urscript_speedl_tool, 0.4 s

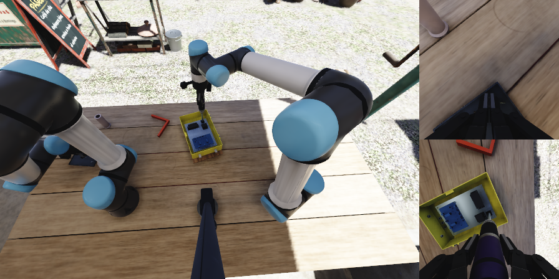R -44 624 596, 0 100 0, 9 0 100, 44. L -681 806 385, 24 93 29, 76 1 -64, 2. Camera 847, 0 87 50, 100 0 0

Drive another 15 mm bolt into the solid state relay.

speedl(in_tool([0.000, 0.000, -0.015, 0.00, 0.00, 0.00]), a=5) # right
rq_move(151) # right
speedl(in_tool([0.000, 0.000, 0.000, 0.00, 0.00, 0.00]), a=5) # left
rq_move(255) # left
